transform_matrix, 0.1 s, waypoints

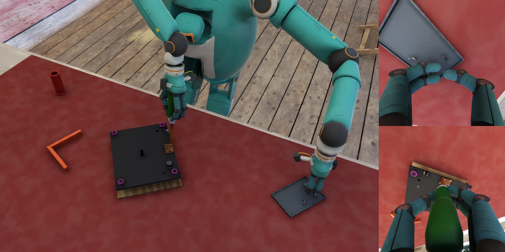R 450 90 175, 22 3 -97, 41 90 12, 19, tips 0 -18 145, 12 19 146, -12 16 146. L 404 571 25, 0 0 -100, -99 -15 0, 4, tips 0 11 129, 12 -10 130, -12 -10 130. Base. Camera 1147 494 918, -64 -31 -70, -44 90 1
right matrix: -0.884 0.412 0.222 0.450 0.427 0.904 0.025 0.090 -0.190 0.117 -0.975 0.175; gripper: 0.019; thumb: 0.000 -0.018 0.145; index: 0.012 0.019 0.146; middle: -0.012 0.016 0.146
left matrix: 0.146 -0.989 0.000 0.404 -0.989 -0.146 0.000 0.571 0.000 0.000 -1.000 0.025; gripper: 0.004; thumb: 0.000 0.011 0.129; index: 0.012 -0.010 0.130; middle: -0.012 -0.010 0.130
base: 0.000 0.000 0.000

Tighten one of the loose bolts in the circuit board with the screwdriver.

right matrix: -0.893 0.427 0.141 0.463 0.433 0.902 0.010 0.091 -0.123 0.070 -0.990 0.177; gripper: 0.004; thumb: 0.000 0.005 0.134; index: 0.012 -0.001 0.137; middle: -0.012 0.001 0.140
left matrix: 0.151 -0.989 0.002 0.404 -0.989 -0.151 -0.004 0.571 0.004 -0.001 -1.000 0.025; index: 0.012 -0.010 0.131
base: 0.000 -0.001 0.000
